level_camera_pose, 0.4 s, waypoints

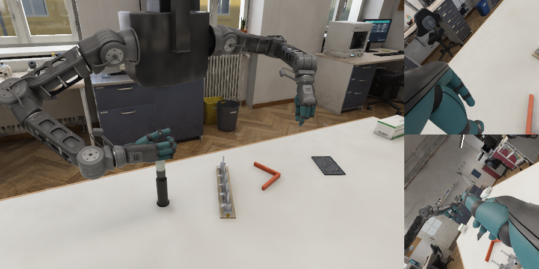R -122 392 733, 44 -2 90, 90 1 -44, 0, tips 64 95 80, 23 80 105, 5 84 111, -13 78 106. L 383 411 914, 0 100 0, 3 0 100, 15, tips 15 -26 124, 15 -68 125, 6 -43 74, -10 -41 66. Base. Camera 685, 1 46 89, 100 -1 0
R469598433544498590590501456000t500500500i500500500m500500500r500500500 L596603479500600500503500600015t500500500i500500500m500500500r500500500 B500500500

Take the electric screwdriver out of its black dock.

R470621433544498590590501456000 Lt500501500
